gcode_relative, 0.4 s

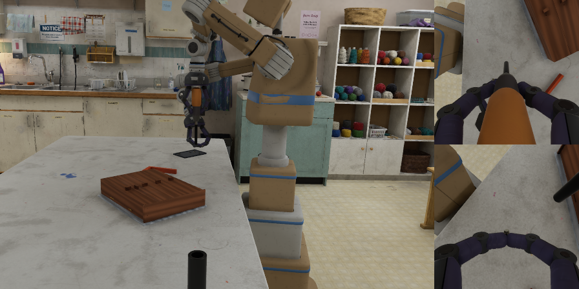R 298 26 136, -37 42 -83, 75 66 0, 0, tips 0 -7 130, 0 6 130. L 313 92 298, 0 0 -100, 92 38 0, 23, tips 0 20 146, 0 -20 145. Base. Camera 56 1544 506, 11 -97 -23, -99 -12 3

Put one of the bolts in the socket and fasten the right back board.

T1 G91 G1 X-2.9 Y11.3 Z1.0 A7.9 B6.7 C-12.7 S0.0
T2 G91 G1 X0.0 Y-0.3 Z0.0 A0.0 B0.0 C0.0 S8.5
